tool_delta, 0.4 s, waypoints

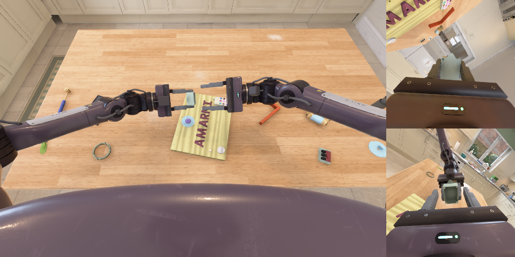R 40 470 366, -99 15 1, -9 -62 78, 62. L -11 511 392, 99 7 15, -7 -62 78, 44. Base. Head 0 62. Camera 688, 0 89 47, 100 0 0

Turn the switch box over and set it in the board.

R487500544499499501500 L499501502499498499490 B500500500 E500499
